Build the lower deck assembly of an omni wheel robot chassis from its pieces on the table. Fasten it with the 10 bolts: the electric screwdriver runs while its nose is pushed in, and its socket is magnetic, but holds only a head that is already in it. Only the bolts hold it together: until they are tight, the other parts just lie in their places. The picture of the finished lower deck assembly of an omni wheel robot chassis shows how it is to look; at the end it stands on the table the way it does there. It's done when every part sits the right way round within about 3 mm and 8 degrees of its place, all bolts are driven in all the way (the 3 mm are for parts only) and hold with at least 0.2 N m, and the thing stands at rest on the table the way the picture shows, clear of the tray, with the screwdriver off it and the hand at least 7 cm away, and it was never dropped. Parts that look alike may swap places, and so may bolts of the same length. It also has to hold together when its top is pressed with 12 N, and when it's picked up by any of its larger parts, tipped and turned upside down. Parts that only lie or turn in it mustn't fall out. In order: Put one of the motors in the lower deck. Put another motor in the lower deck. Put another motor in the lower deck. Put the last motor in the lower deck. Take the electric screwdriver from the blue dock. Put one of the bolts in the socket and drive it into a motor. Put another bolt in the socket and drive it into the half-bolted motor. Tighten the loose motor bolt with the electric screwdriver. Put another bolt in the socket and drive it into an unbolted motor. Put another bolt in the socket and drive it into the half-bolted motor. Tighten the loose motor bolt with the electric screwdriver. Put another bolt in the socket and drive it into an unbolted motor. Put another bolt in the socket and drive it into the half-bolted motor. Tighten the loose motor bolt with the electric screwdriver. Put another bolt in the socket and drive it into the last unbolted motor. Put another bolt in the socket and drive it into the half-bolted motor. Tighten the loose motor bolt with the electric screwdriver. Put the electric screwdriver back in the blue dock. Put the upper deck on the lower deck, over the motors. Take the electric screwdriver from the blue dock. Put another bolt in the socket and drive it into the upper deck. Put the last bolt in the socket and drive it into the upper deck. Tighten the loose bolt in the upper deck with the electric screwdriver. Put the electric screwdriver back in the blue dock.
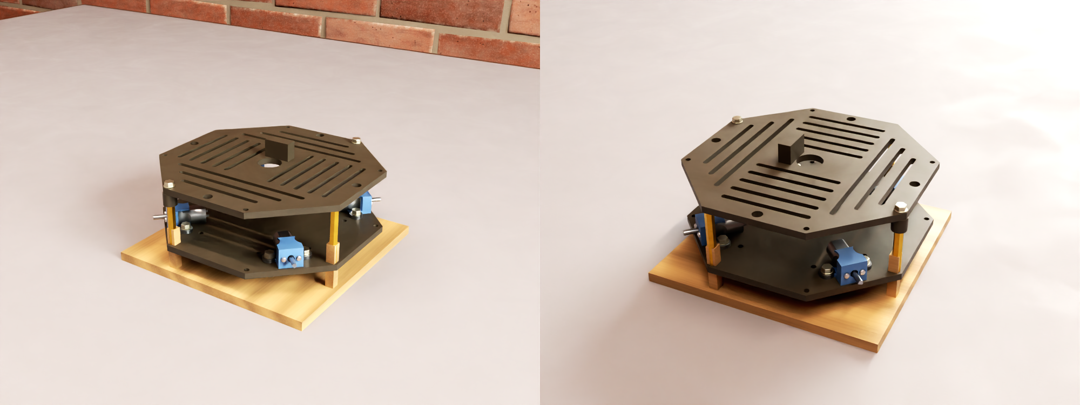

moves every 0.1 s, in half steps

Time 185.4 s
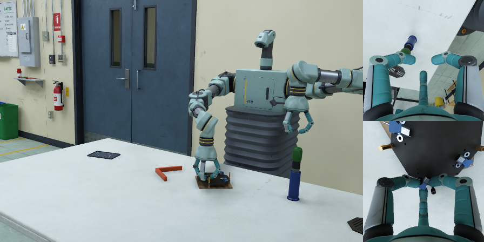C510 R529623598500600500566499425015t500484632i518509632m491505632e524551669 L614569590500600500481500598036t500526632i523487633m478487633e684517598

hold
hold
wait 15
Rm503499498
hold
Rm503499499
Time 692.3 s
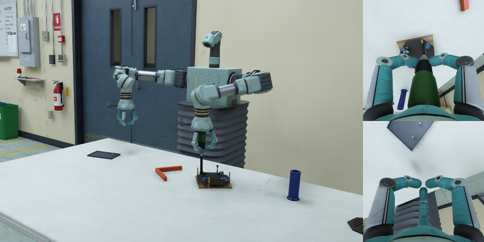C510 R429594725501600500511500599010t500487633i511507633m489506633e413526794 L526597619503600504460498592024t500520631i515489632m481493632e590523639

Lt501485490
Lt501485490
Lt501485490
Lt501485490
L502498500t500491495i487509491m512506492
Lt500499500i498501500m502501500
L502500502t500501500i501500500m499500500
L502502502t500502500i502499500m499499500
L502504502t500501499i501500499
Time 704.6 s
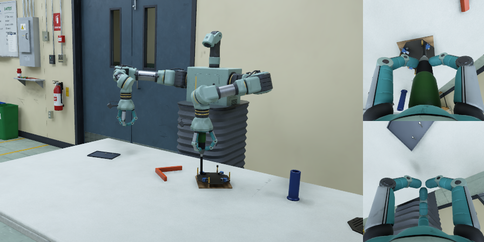C510 R429594725501600500511500599010t500487633i511507633m489506633e413526794 L525597619503600503460498592024t500520631i514489631m481491632e590524639

hold
hold
hold
hold
hold
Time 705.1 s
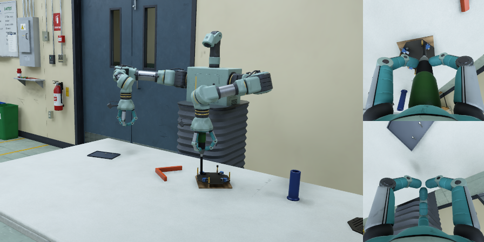C510 R429594725501600500511500599010t500487633i511507633m489506633e413526794 L525597619503600503460498592024t500520631i514489631m481491632e590524639

hold
hold
hold
L504502501502500500500
L506500499504500503500
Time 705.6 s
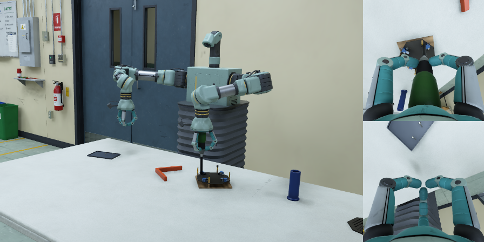C510 R429594725501600500511500599010t500487633i511507633m489506633e413526794 L525597619502600503461498592024t500520631i514489631m481491632e590524639

L512500492509500506500
L517500485516498511500
L525502476525498519500
L532504469532498526500
L537508466537498531500
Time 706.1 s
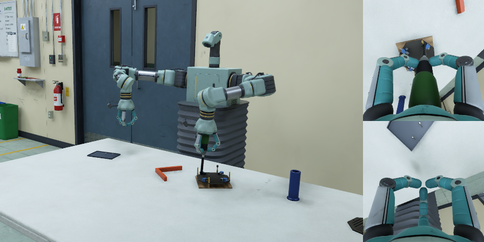C510 R429594725501600500511500599010t500487633i511507633m489506633e413526794 L528597616494599515460484590024t500520631i514489631m481491632e595527639

L537510464539498531500
L532510467535498529500
L527506474528498523500
L519494487517500517500
L512476502503504509500
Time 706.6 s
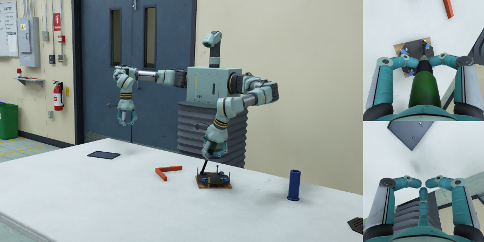C510 R429594725501600500511500599010t500487633i511507633m489506633e413526794 L533599610476590535465458584024t500520631i514489632m481491632e598534639

L504456523484510499500
L498442544465516492500
L494444566448522484500
L492456580440528481500i481512483
L490480579441528479500m523513482
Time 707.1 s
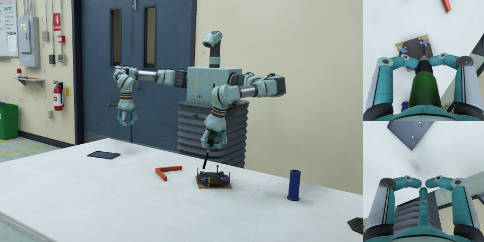C510 R429594725501600500511500599010t500487633i511507633m489506633e413526794 L533591618484597516473480594024t500520631i514489632m481491632e606526640

L492498568450524483500
L493510548466518488500
L497512530479510492500
L499508516491506496500
hold
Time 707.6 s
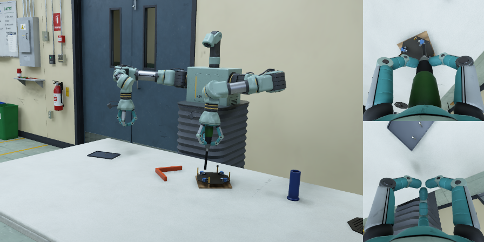C510 R429594725501600500511500599010t500487633i511507633m489506633e413526794 L532593626493600494483505598024t500520631i514489632m481491632e605522640

hold
L501498504500500500500
hold
L502496502
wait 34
L500500502500498500500
L500506500500494500500
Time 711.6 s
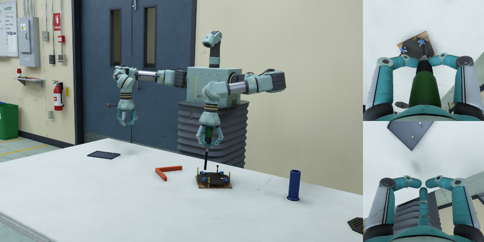C510 R429594725501600500511500599010t500487633i511507633m489506633e413526794 L532593627493600493484506599024t500520631i514489632m481491632e605522640

L498510500
L500510500500494500500
L500508502
L500504500
L500500500500492502500
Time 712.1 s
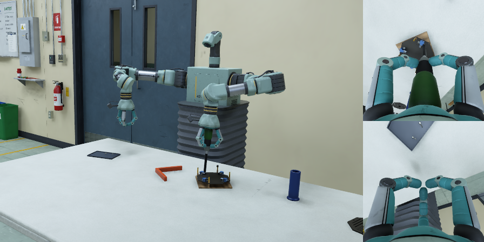C510 R429594725501600500511500599010t500487633i511507633m489506633e413526794 L531596626493600493481505598024t500520631i514489632m481491632e605523640

L500498498500476502500
L502498500502458502500
L504498501503442505500
L504500503503430505500
L502500502503422505500
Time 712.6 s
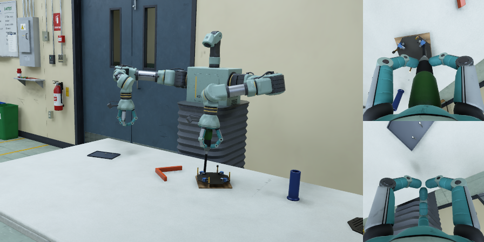C510 R429594725501600500511500599010t500487633i511507633m489506633e413526794 L532596626493600493454503589024t500520631i513489632m480491632e605525640

L500500502505416505500
L500500502505414505500
L502500500505414505500
L502496498503418505500
L504496499503422505500
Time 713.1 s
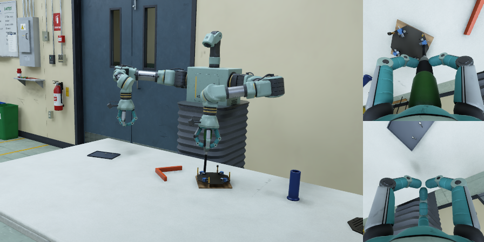C510 R429594725501600500511500599010t500487633i511507633m489506633e413526794 L532596626495600493413499550024t500520632i513489632m480491632e604527639

L504496501503428505500
L504496501503442505500
Li482511483
hold
L504496503500494500500
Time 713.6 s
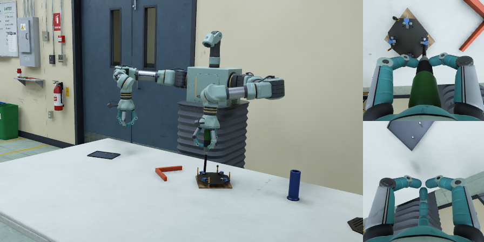C510 R429594725501600500511500599010t500487633i511507633m489506633e413526794 L532597626495600493401496517024t500520632i513489631m480491632e605529639

hold
hold
hold
hold
hold
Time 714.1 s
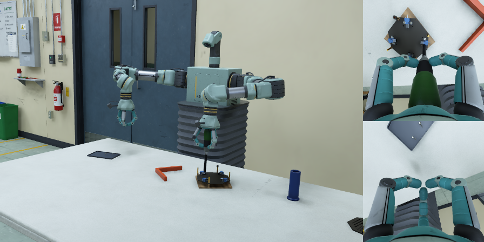C510 R429594725501600500511500599010t500487633i511507633m489506633e413526794 L532597626495600493401496516024t500520632i513489632m480491632e605529639

hold
hold
hold
hold
hold
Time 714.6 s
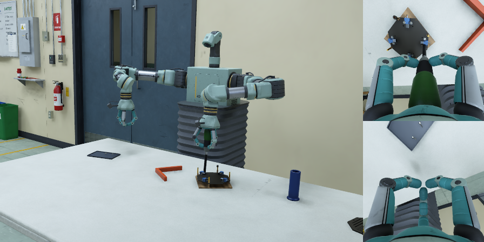C510 R429594725501600500511500599010t500487633i511507633m489506633e413526794 L532597626495600493401496516024t500520632i513489632m480491632e605529639

hold
hold
hold
hold
hold
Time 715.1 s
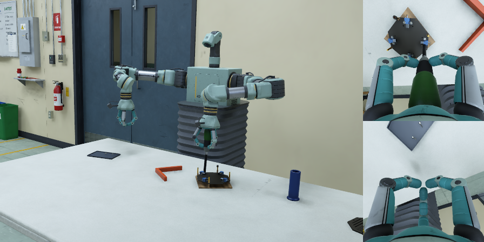C510 R429594725501600500511500599010t500487633i511507633m489506633e413526794 L532597626495600493401496516024t500520632i513489632m480491632e605529639

hold
hold
hold
hold
hold
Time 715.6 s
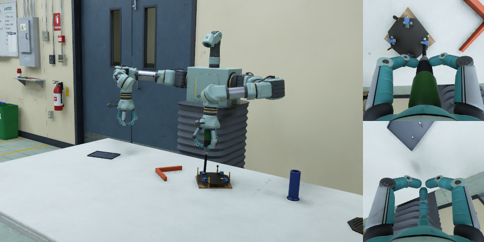C510 R429594725501600500511500599010t500487633i511507633m489506633e413526794 L532597626495600493401496516024t500520632i513489632m480491632e605529639

hold
hold
hold
hold
hold
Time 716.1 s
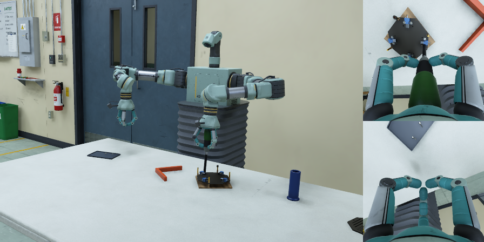C510 R429594725501600500511500599010t500487633i511507633m489506633e413526794 L532597626495600493401496516024t500520632i513489632m480491632e605529639

hold
hold
hold
hold
hold
hold
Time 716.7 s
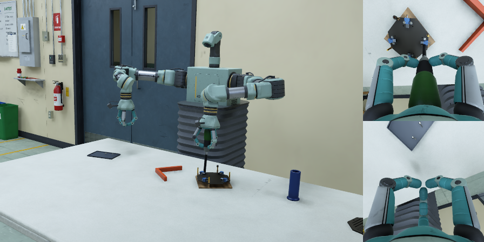C510 R429594725501600500511500599010t500487633i511507633m489506633e413526794 L532597626495600493401496516024t500520632i513489631m480491632e605529639

Li482512484
hold
hold
hold
hold
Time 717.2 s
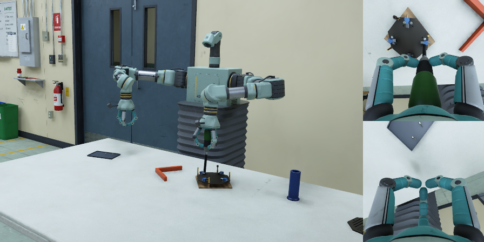C510 R429594725501600500511500599010t500487633i511507633m489506633e413526794 L532597626495600493401496516024t500520632i514489632m481491632e605529639

hold
hold
L502498502t500492495i490506493m513507492
L502500502t500501500i499500500m501500500
Lt500501500i501499500m499500500
L502504502t500502500i502499500m499499500
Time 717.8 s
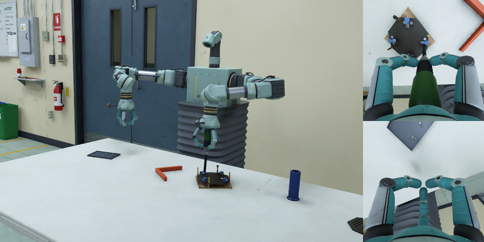C510 R429594725501600500511500599010t500487633i511507633m489506633e413526794 L532596626495600493401496516027t500522632i515488633m479490633e605529639

hold
hold
Li500500499
hold
hold
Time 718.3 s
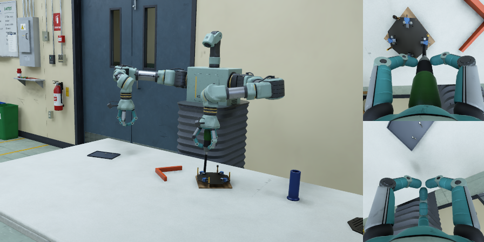C510 R429594725501600500511500599010t500487633i511507633m489506633e413526794 L532597626495600493401496516029t500524632i516488632m478490633e605529639

hold
Lm500500499
Lt500503500i502499500m498499499
Lm497499499
L502504502502500500500t500502500
L501504504506500501500i504499501m500499501
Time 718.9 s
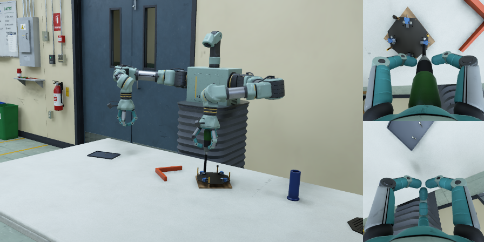C510 R429594725501600500511500599010t500487633i511507633m489506633e413526794 L532597626495600493401496516034t500526632i518487632m476489632e605529639

L501502506508500499500m501499501
L501502506508500499500i504500501m501498501
L501502504506500499500m501499500
Lt500500501
hold
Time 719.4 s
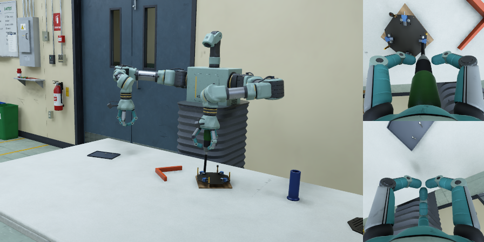C510 R429594725501600500511500599010t500487633i511507633m489506633e413526794 L532597627495600497401496516036t500526632i522487633m477487633e604530639

L504502503502500500500
Lt500495500i496503500m505502500
hold
Lt500495500i496503500m504502500
Lt500501500i500500499m504503500
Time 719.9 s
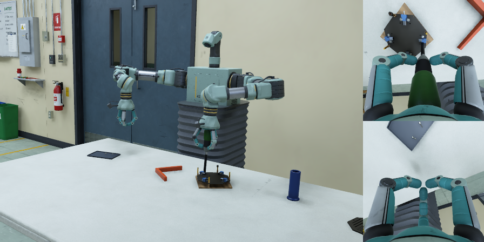C510 R429594725501600500511500599010t500487633i511507633m489506633e413526794 L532597627495600498401495516028t500522633i520489633m482489633e605530639

Lm504503500
Lt500500499i498501499m501501499
Lt500491495i487507493m511506492
Lt500484491i478512485m519511484
Lt500481488i475514479m523513479
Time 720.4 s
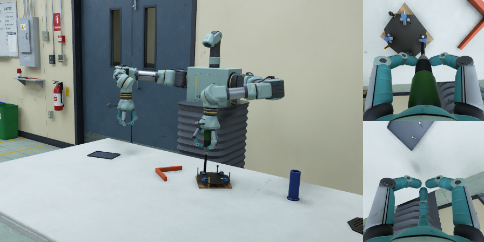C510 R429594725501600500511500599010t500487633i511507633m489506633e413526794 L532597627495600498401495516024t500521632i518489632m484491632e605530639

L502506502
L502510502t500483489
L502514502
L504518503i477515480m522512481
L504518501
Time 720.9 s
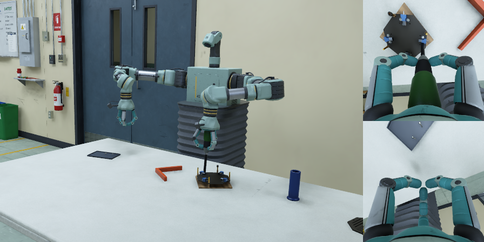C510 R429594725501600500511500599010t500487633i511507633m489506633e413526794 L532598627495600498401495516024t500520631i518489632m484491631e605530639

L504520501
hold
hold
L502520500
hold
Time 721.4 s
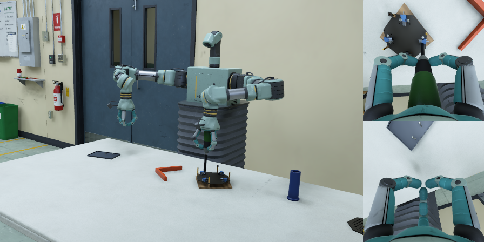C510 R429594725501600500511500599010t500487633i511507633m489506633e413526793 L532598627495600497401495516024t500520631i517489631m484491631e604531639

hold
hold
hold
hold
hold
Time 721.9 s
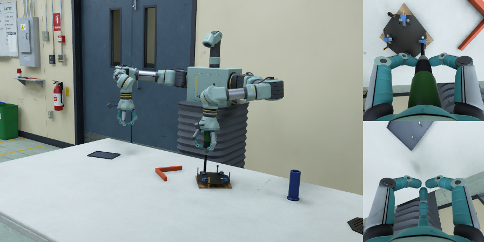C510 R429594725501600500511500599010t500487633i511507633m489506633e413526793 L532598627495600498401495516024t500520631i517489631m484491631e604531639

hold
hold
L506520501
hold
hold
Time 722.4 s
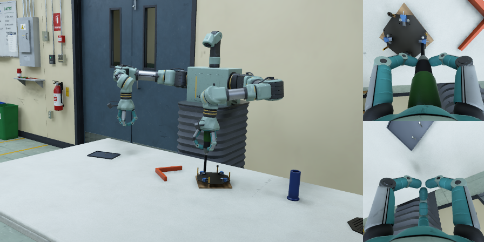C510 R429594725501600500511500599010t500487633i511507633m489506633e413526793 L532598627495600497401495516024t500520631i517489631m484491631e604531639

hold
hold
hold
hold
L504520503
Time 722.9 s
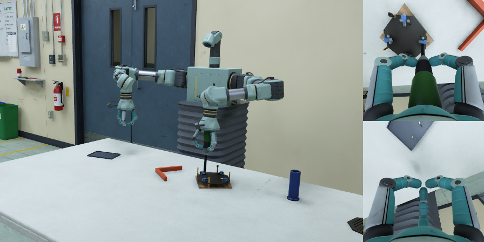C510 R429594725501600500511500599010t500487633i511507633m489506633e413526793 L532598627494600497401495515024t500520631i516488631m483492631e604531639

hold
hold
hold
hold
hold
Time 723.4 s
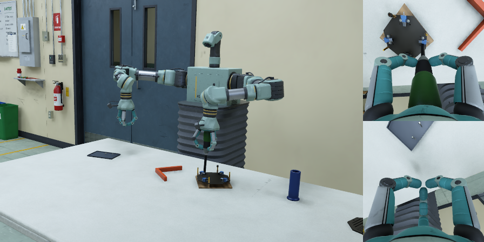C510 R429594725501600500511500599010t500487633i511507633m489506633e413526793 L532598627495600497401495516024t500520631i516488631m483492631e604531639

hold
hold
hold
hold
hold
